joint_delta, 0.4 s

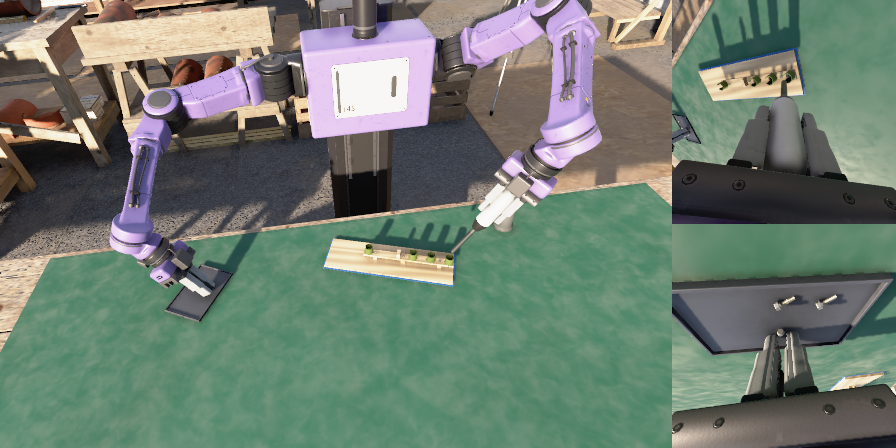R joints 82 78 78 74 -27 -79 -69, 501 -464 21, 16 55 -82, -96 28 0, 9. L joints 134 29 30 83 6 -82 -8, 545 183 199, -14 -40 -90, 68 62 -39, 32. Torso joints 670. Base. Camera 1143 -174 779, -73 4 -68, 11 99 -7

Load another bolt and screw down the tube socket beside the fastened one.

R561491472582293497672501 L504501500498504493503468 B500500500
